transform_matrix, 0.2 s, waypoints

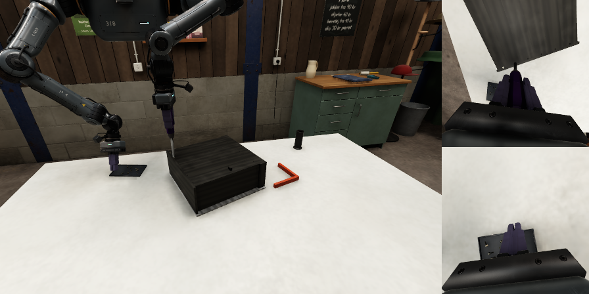R 271 -170 49, 45 -10 -89, -34 -94 -6, 2. L 402 99 281, 0 0 -100, 95 -30 0, 27. Base. Camera 1208 74 581, -85 24 -46, 28 96 -2
right matrix: 0.828 -0.337 0.447 0.271 -0.327 -0.939 -0.103 -0.170 0.455 -0.061 -0.888 0.049; gripper: 0.002
left matrix: 0.300 0.954 -0.001 0.402 0.954 -0.300 0.003 0.099 0.003 -0.002 -1.000 0.281; gripper: 0.027
base: 0.000 0.000 0.000

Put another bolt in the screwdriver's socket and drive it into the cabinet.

right matrix: 0.816 -0.405 0.412 0.286 -0.439 -0.898 -0.014 -0.157 0.376 -0.170 -0.911 0.062; gripper: 0.000
left matrix: 0.300 0.954 0.001 0.403 0.954 -0.300 0.004 0.100 0.004 0.000 -1.000 0.276; gripper: 0.000
